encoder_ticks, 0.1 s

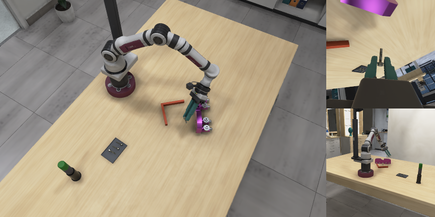R joints -13 49 79 -70 90 -41, 451 -57 138, -8 -70 -71, 76 -50 41, 13. Camera 629 -577 1158, -25 43 -87, 86 51 0
1895,2611,2947,1254,3072,1587,13

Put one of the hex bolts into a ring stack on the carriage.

1855,2613,2922,1236,3062,1431,0
